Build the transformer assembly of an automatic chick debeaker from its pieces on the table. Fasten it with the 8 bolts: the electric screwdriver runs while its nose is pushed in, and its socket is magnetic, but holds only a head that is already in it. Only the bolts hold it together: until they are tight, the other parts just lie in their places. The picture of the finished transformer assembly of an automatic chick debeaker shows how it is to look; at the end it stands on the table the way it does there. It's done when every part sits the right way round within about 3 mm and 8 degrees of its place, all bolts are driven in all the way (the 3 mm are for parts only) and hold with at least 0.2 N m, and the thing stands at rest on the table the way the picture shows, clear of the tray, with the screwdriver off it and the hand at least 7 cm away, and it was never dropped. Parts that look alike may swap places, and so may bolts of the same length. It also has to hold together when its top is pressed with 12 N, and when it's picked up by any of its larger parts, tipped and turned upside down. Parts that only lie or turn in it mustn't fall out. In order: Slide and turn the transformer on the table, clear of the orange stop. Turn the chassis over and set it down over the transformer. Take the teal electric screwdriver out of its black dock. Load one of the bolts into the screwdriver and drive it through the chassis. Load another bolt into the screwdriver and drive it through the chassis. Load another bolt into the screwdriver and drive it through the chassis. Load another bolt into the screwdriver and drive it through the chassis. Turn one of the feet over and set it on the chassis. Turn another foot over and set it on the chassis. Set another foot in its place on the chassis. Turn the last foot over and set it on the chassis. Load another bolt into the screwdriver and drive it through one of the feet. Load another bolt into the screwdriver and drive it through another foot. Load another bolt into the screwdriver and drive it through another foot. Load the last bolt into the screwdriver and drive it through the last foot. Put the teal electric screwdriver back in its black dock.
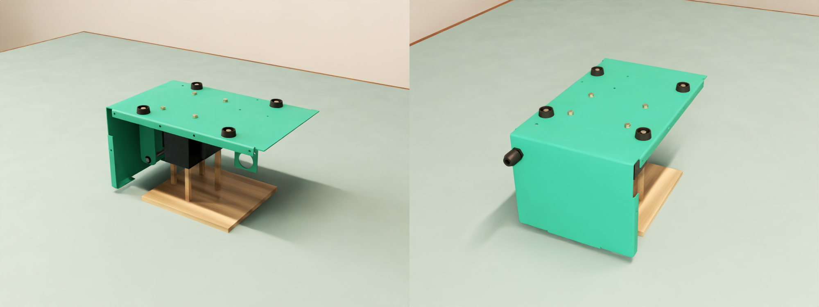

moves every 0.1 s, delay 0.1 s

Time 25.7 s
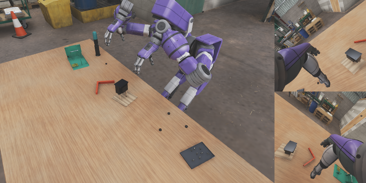C540 R464629523500600500420500440096t515488623i521606624m504606625r487607622e469631592 L508635457500600500580500559096t515512623i521394624m504394625r487393622e572627425

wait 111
R500495500 L500495500
R501487500e502486502 L501487500e501488501
R501479501e503477505 L501479501e502480502
R501475501e504474505 L500475501e502476503
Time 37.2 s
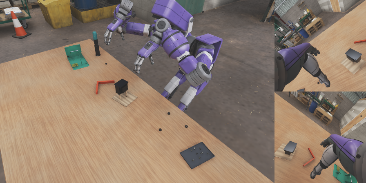C540 R464626523500600500420500440096t515488623i521606624m504606625r487607622e469628592 L508632457500600500580500559096t515512623i521394624m504394625r487393622e572625426

R500478500e503476503 L500478500
R499482499e503481502 L499483499
R499491499 L499491499
R499498499
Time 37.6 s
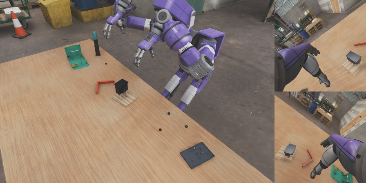C540 R464617523500600500420500440096t515488623i521606624m504606625r487607622e471618593 L508622457500600500580500559096t515512623i521394624m504394625r487393622e573615427

hold
L500499500
hold
hold
hold
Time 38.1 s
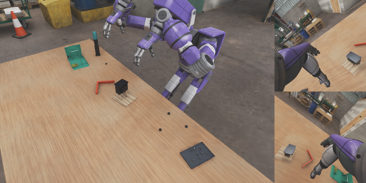C540 R464616523500600500420500440096t515488623i521606624m504606625r487607622e471617593 L508622457500600500580500559096t515512623i521394624m504394625r487393622e573614427

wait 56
L498502502500502499500
L495504505501507496500
L490508509501514492500e494496503
L486511513502520490500e493493504
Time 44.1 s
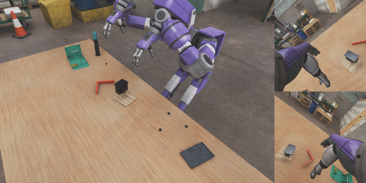C540 R464616523500600500420500440096t515488623i521606624m504606625r487607622e471617593 L507623458504600501585496553096t515512623i521394624m504394625r487393622e572615427

L483513516503524489500e490493506
Re499502499 L480514519504528489500e487493508
L478514519505531490500e486492509
Re499503497 L475514519507533492500e485492510
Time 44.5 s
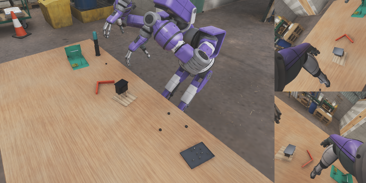C540 R464617523500600500420500440096t515488623i521606624m504606625r487607622e471617594 L500629466522598500596478517096t515512623i521394624m504394625r487393622e568611430

L472511519508532497500e486489511
L470512516508530501500e486492511
L468507512508528505500e486490512
Re501498502 L467504508507523508500e488490512
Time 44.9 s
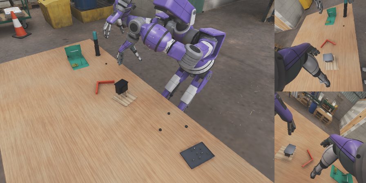C540 R464616523500600500420500440096t515488623i521606624m504606625r487607622e471618592 L487634474526597499591475468096t515512623i521394624m504394625r487393622e560607435

L467504504506520510500e488492511
Re501498502 L468500500504516512500e490491510
L471499497502512512500e493492509
L475500495500509511500e494495507
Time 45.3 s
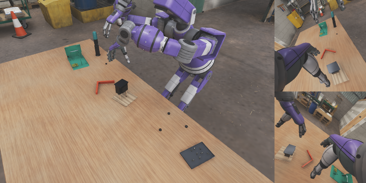C540 R464616523500600500420500440096t515488623i521606624m504606625r487607622e471617593 L473635475512599501581491442096t515512623i521394624m504394625r487393622e555603440

L482498496500506509500
L489498497500503506500e498498503
L495501498
hold
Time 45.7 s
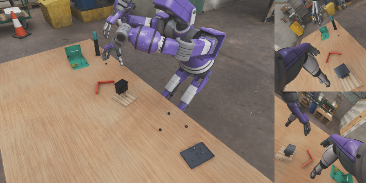C540 R464617523500600500420500440096t515488623i521606624m504606625r487607622e471617593 L466635474501600500577499436096t515512623i521394624m504394625r487393622e553602443

L500498500500500501500
hold
hold
hold
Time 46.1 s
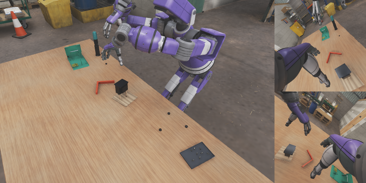C540 R464616523500600500420500440096t515488623i521606624m504606625r487607622e471618593 L465634474500600500577500436096t515512623i521394624m504394625r487393622e553602443

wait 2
L500507500
L500523500
L500537500
L500541500e502517493
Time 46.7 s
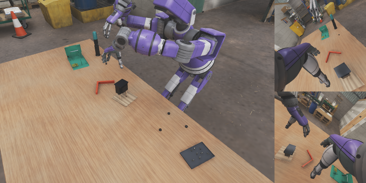C540 R464616523500600500420500440096t515488623i521606624m504606625r487607622e471618593 L465641474500600500577500436096t515512623i521394624m504394625r487393622e553604442

L500540500
L500538500
L500536500
L501533500e501514497
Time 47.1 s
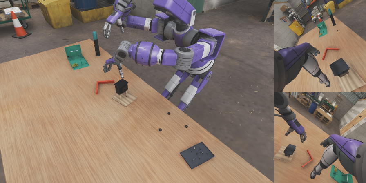C540 R464616523500600500420500440096t515488623i521606624m504606625r487607622e471618592 L465658474500600500577500436096t515512623i521394624m504394625r487393622e554612439

L501525500
L500511500
L501504500
hold
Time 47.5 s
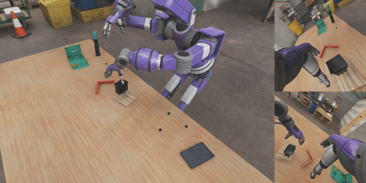C540 R464616523500600500420500440096t515488623i521606624m504606625r487607622e471618593 L466667474500600500577500436096t515512623i521394624m504394625r487393622e554617438

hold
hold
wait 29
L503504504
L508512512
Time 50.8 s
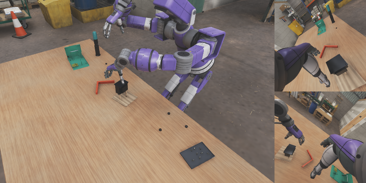C540 R464616523500600500420500440096t515488623i521606624m504606625r487607622e471618593 L466667474500600500577500436096t515512623i521394624m504394625r487393622e554617438

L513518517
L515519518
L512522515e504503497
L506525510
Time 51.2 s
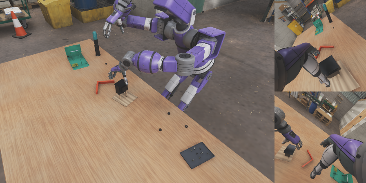C540 R464616523500600500420500440096t515488623i521606624m504606625r487607622e471618593 L471675481500600500577500436096t515512623i521394624m504394625r487393622e556619436

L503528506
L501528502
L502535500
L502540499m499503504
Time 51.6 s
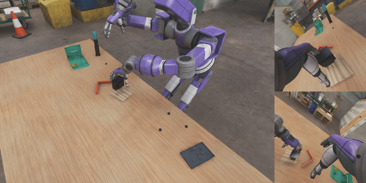C540 R465616523500600500420500440096t515488623i521606624m504606625r487607622e471617593 L472681483494600503577506436096t515512623i521394624m505391622r487393622e557622435

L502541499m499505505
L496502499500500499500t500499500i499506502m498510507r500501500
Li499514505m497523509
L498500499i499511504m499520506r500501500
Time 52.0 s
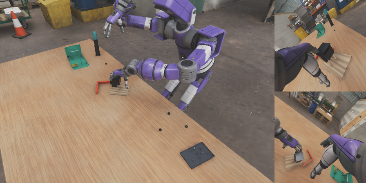C540 R464616523500600500420500440096t515488623i521606624m504606625r487607622e471617593 L470681484487599508576516437096t515511623i521392623m504391625r487394622e560627433

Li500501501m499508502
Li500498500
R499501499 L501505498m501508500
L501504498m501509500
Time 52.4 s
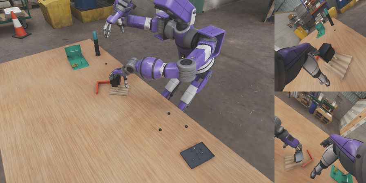C540 R464616523500600500420500440096t515488623i521606624m504606625r487607622e471617593 L470681484489599507576513437096t515511623i521396625m503393626r488394622e559626434

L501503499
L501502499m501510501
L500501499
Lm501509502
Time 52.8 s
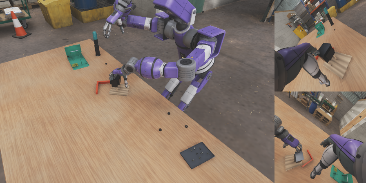C540 R464616523500600500420500440096t515488623i521606624m504606625r487607622e471617593 L470681484490599506576511436096t515511623i521396625m504395625r488394622e559625434

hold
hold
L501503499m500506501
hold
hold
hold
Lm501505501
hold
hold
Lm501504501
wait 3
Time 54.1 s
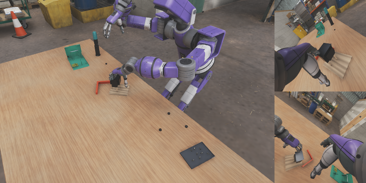C540 R464616523500600500420500440096t515488623i521606624m504606625r487607622e471617593 L470680484490599506576511437096t515511623i521396625m504396625r488394622e559625434

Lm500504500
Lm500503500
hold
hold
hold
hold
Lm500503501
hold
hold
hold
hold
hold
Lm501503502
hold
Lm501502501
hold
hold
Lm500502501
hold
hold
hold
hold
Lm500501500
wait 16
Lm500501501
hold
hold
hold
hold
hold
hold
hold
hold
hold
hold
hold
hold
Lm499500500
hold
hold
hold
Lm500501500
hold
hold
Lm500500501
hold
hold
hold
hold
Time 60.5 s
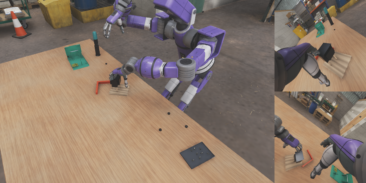C540 R464616523500600500420500440096t515488623i521606624m504606625r487607622e471617593 L470680484490599506576511436096t515511623i521396625m504395625r488394622e559625434

Lm501501501
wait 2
L500500500t500501500i500498500m500499501r500499500e498494501
L500494500
L500487500t500501500
L500480500m500499499
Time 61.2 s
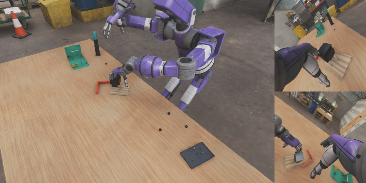C540 R464616523500600500420500440096t515488623i521606624m504606625r487607622e471618593 L470679484491599505577510436096t515512623i521395624m504394626r487393622e558623434

L500476499
L500475500
L500475500
L500475500
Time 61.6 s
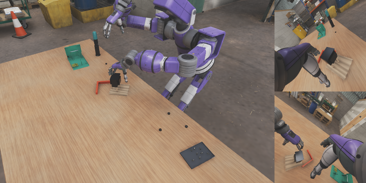C540 R464616523500600500420500440096t515488623i521606624m504606625r487607622e471618593 L470669484491600505576510436096t515512623i521395625m504393625r487393622e559619434

L500480499e501487501
L500490499
hold
hold
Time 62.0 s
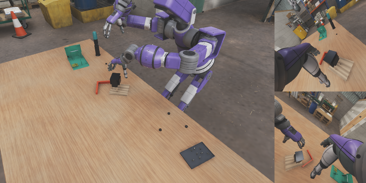C540 R464616523500600500420500440096t515488623i521606624m504606625r487607622e471617593 L470662484491600505576510436096t515512623i521395625m504393625r487393622e559614434

hold
hold
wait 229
L498501501500498500500
L492503505499489498500
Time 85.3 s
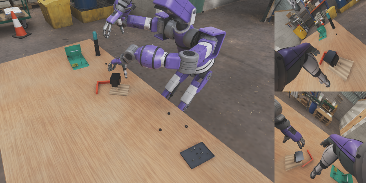C540 R464616523500600500420500440096t515488623i521606624m504606625r487607622e471617593 L470662483491600505577510437096t515512623i521395625m504393625r487393622e559614434

L486506510499480496500
L483507512499476495500
L482508512499475495500
L483507511498476496500e479481525
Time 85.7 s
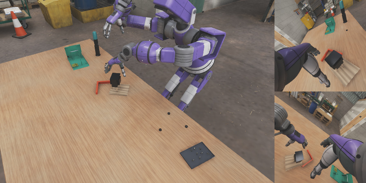C540 R464616523500600500420500440096t515488623i521606624m504606625r487607622e471617593 L464665488497600502592503462096t515512623i521395625m504393625r487393622e554609440

L486506510498478497500
L492504506499486498500
hold
hold
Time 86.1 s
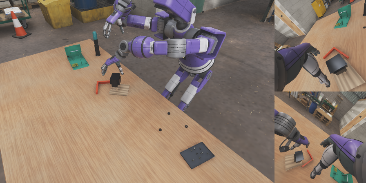C540 R464616523500600500420500440096t515488623i521606624m504606625r487607622e471617593 L460667491501600500599499487096t515512623i521395625m504393625r487393622e546603449

L500500500
hold
hold
hold
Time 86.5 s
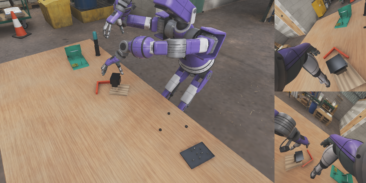C540 R464616523500600500420500440096t515488623i521606624m504606625r487607622e471617593 L460667491501600500599499486096t515512623i521395625m504393625r487393622e546603449

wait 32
L500503504
L500510512
L501516519
L502518521
L502520519e491505510
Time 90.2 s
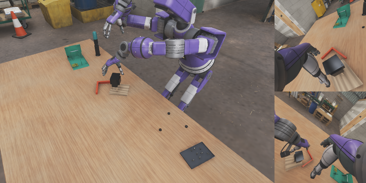C540 R464616523500600500420500440096t515488623i521606624m504606625r487607622e471617593 L460671495501600500599499486096t515512623i521395625m504393625r487393622e544605451

L501524513500501500500
L501527508
L500528504500500500500
L500527502e495513504
